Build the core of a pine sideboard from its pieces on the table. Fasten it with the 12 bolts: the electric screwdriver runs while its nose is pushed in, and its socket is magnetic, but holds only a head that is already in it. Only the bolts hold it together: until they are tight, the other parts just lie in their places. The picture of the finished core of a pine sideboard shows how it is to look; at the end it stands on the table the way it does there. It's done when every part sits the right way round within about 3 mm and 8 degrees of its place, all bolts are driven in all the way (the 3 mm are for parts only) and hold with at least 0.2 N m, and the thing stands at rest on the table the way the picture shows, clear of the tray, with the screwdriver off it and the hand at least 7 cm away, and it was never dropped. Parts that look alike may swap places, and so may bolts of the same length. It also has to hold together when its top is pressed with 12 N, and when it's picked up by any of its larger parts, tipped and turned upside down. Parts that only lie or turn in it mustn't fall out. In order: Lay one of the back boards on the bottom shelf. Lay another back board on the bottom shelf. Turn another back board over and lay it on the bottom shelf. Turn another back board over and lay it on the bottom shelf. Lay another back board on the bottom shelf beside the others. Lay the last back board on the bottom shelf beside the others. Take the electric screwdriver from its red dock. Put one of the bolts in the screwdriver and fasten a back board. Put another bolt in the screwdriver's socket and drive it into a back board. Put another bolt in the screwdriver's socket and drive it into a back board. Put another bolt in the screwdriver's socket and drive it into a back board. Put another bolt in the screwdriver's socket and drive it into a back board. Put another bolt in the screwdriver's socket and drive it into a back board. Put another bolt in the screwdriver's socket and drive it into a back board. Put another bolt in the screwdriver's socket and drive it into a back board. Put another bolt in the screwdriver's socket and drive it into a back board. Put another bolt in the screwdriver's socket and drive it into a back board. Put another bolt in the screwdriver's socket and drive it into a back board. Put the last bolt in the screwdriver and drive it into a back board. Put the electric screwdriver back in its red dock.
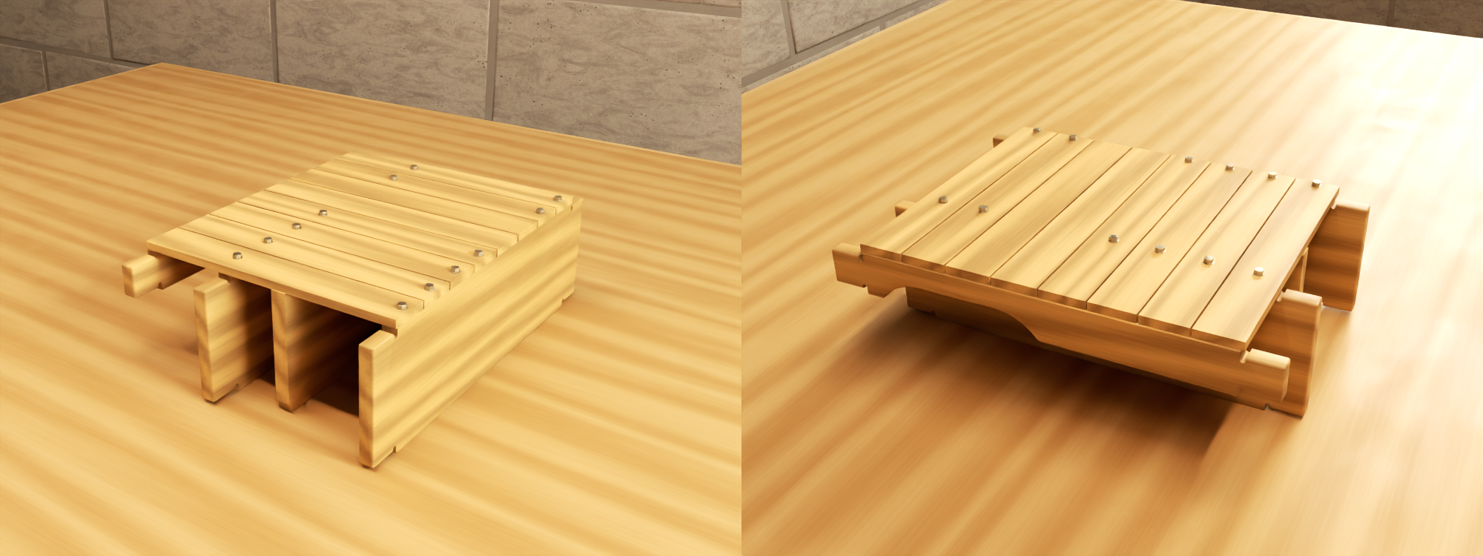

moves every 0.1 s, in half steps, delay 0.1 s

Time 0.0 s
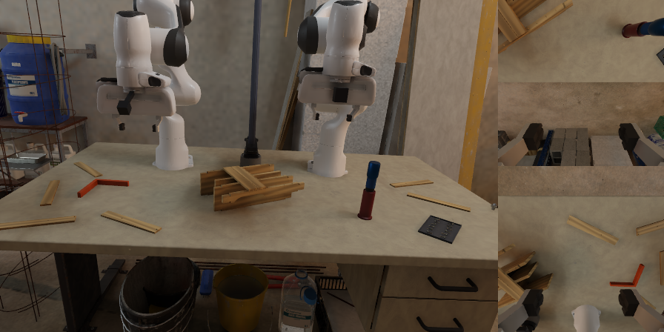C519 R426554468500600500400500500080e419466582 L559541471500600500600500500080e592465584

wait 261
L502500501
R495504504500496500500 L510502505500498500500
R488512508500492500492 L521506513500496500495
R475524514500484500500 L541514525500492500500
R466536519500476500483 L560520538500488500490
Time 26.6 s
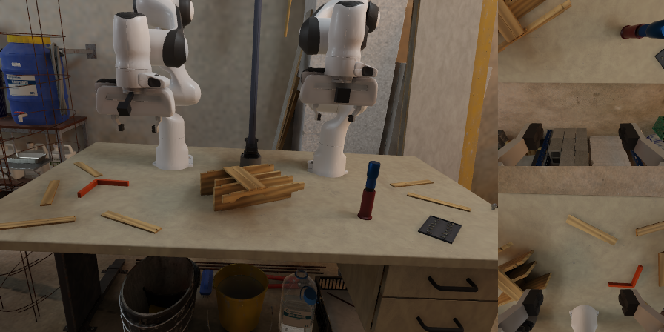C519 R425555469500600500400500495080e419466583 L562542473500600500600500502080e593464587

R460548525500470500500 L575524548500484500500
R456556526500466500490 L585530553500482500494
R454560527500464500500 L590534556500482500500
R456562526500462500492 L588536557500482500495
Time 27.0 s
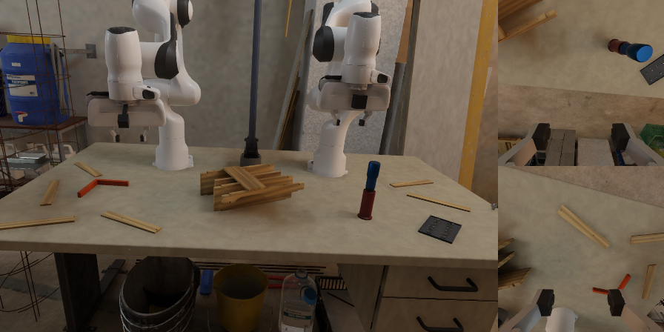C519 R416566474500600500404500472055e417466582 L579548483500600500599500514064e596463599

R460564525500464500500 L588536557500480500500
R461566524498464501500 L588538557502480499495
R465568521498464501500 L586538555502482499500
R467570521500464500500 L586540555499482498495
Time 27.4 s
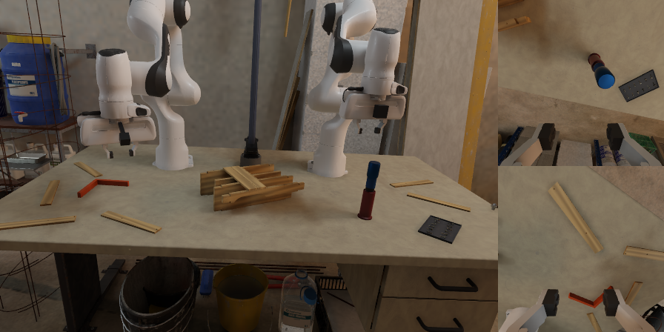C519 R407580479500600500416500446047e416467579 L598556496499600500596501528054e598463609

R468572518500464500500 L588540555499482498500
R468572518500464500500 L588542555500482500497
R472574517500464500500 L585544553502482499500
R476574516498464501500 L583546554501482498500
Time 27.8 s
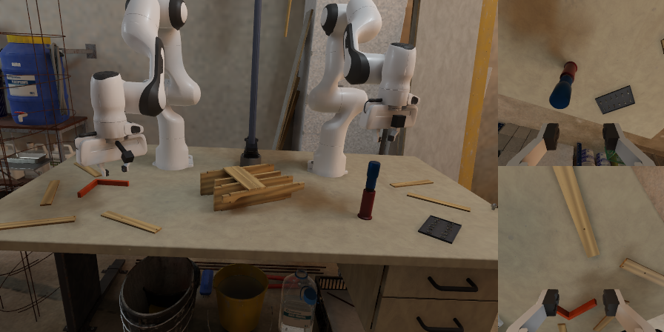C519 R400596483500600500434500425047e414470570 L617565507499600500591501541046e599463614

R481568512498468501500 L583548552499480498500
R486556509500474500500 L582550550500480500500
R492540507500482500500 L580552551500482500500
R497526503500490500500 L581552553499482498500
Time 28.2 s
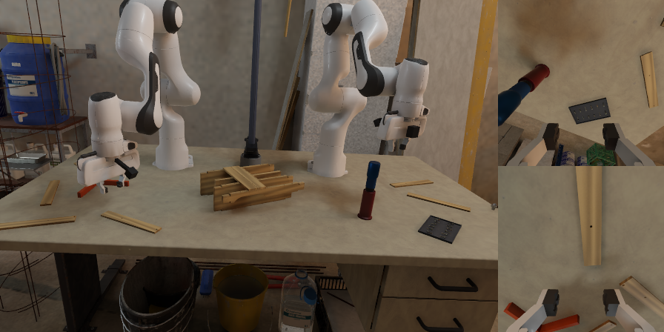C519 R396609486500600500453500412047e411475562 L634576518499600500585501553046e600463614

R500512500 L581556553501482498500
R500504500 L580558549501480498500
R500498500498500501500 L577562548499480498500
L577566548499482498500
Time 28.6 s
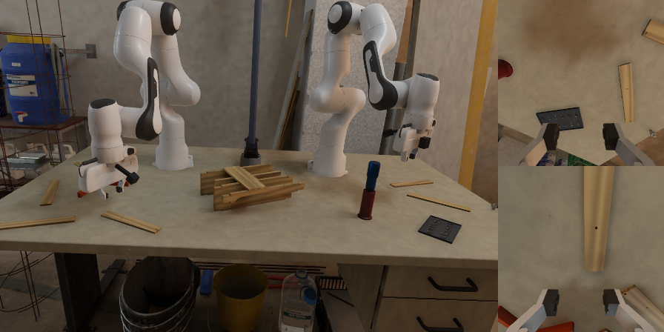C519 R396612486500600500456500410047e411475561 L651588529499600500576501565046e605463606

L575570546502482499500
L572572543502482499500
L561570534499484498500
L548564527499486498500
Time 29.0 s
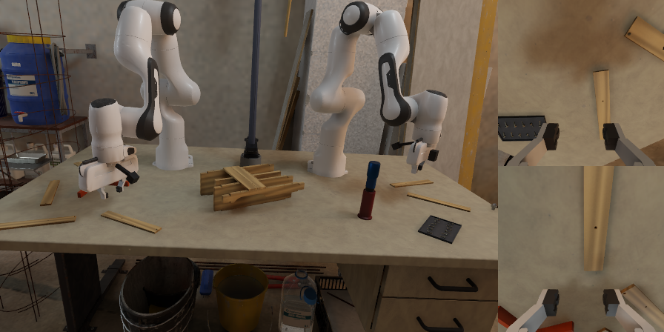C519 R396611486499600499456499410047e411475561 L666602539498600500567501574046e613466589

L532548517501488496500
L517534509
L507518502499498498500
hold
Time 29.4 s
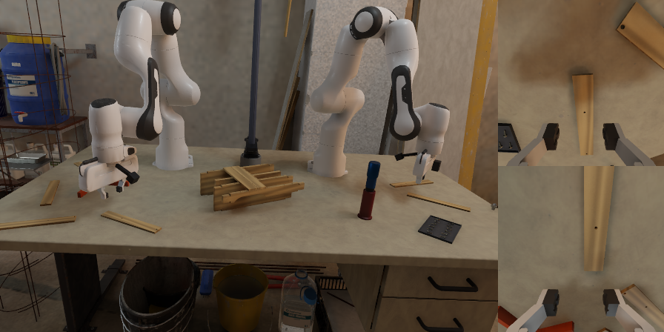C519 R396611486499600500456499410047e411475561 L672612543500600500562500579046e618469579

L501500498
hold
hold
hold
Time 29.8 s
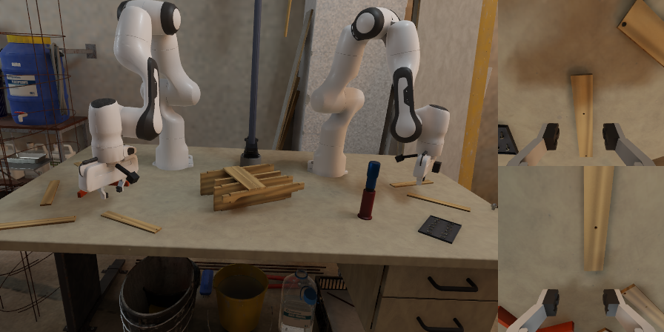C519 R396611486500600499456499410047e411475561 L672612543500600500562501579046e618469579

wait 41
R501500498 L500502500
R505502494 L505506496500498500500
R511506488 L512510492
R520512477 L525518486500498500500
R526516467500498500500 L532528482500496500500
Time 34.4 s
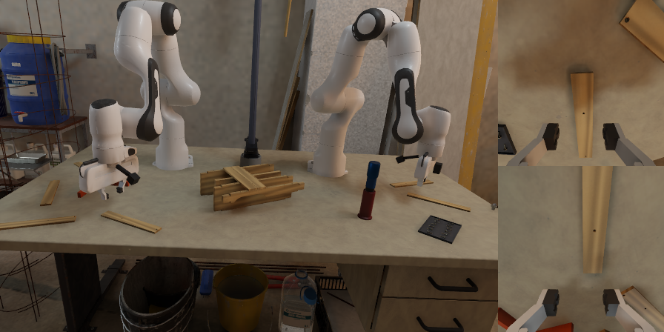C519 R398612484500600500456499410047e412477559 L674613541500600500561501579046e620471575

R529520464 L533538479500494500500
R526520467500498500500 L528540481
R519518480 L517536488500496500500
R508514491 L507530496
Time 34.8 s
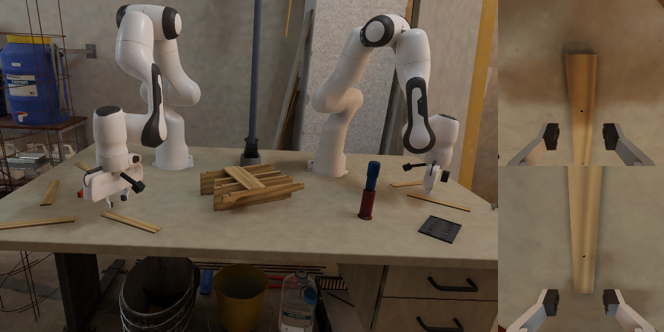C519 R403617477499600500457500410047e413481553 L680621537499600500558501581046e626478566

R503508497 L502522499
L500516500
L500510500
L500508500
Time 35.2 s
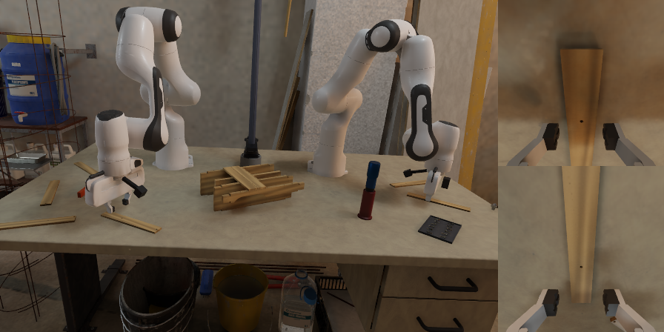C519 R404618476500600500457500410047e413482552 L681626537499600500558501582046e629480564

hold
L500504500
hold
hold
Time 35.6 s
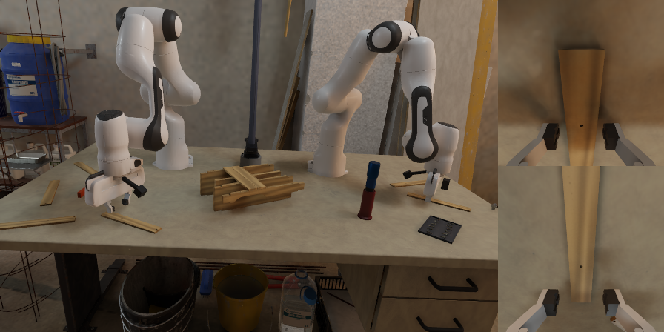C519 R404618476500600500457500410047e413481552 L681627537500600500558501582046e630481564

L500500500500500500460
L500500500500500500460
L500500500500500500460
L500500500500500500469
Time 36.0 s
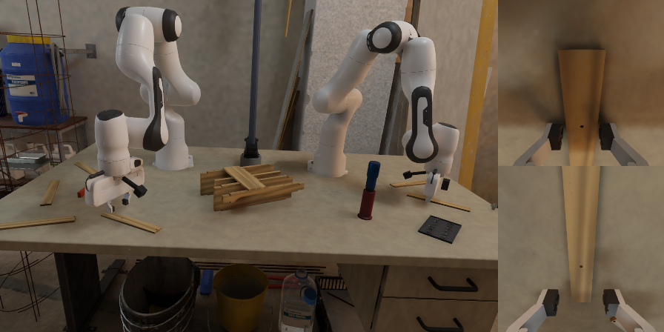C519 R404618476500600500457500410047e413481552 L681627537500600500558501582031e630481564

hold
hold
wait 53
R503504497 L500496500
R509510495 L498486501
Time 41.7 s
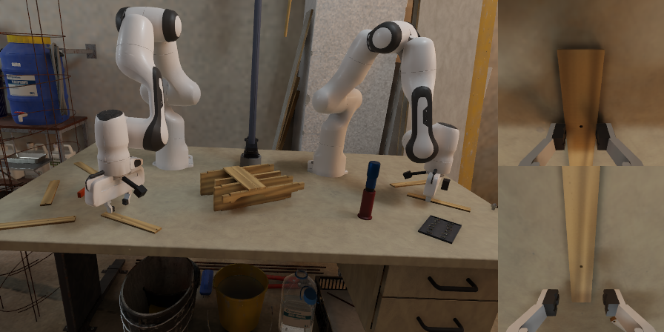C519 R404618476500600500457500410047e413482552 L681627537500600500558501582030e630481564

R513520494 L498466501500504500500
R513528494 L499440498500514500500
R509532495 L496416493500526500500
R505524496 L488402489502538499500
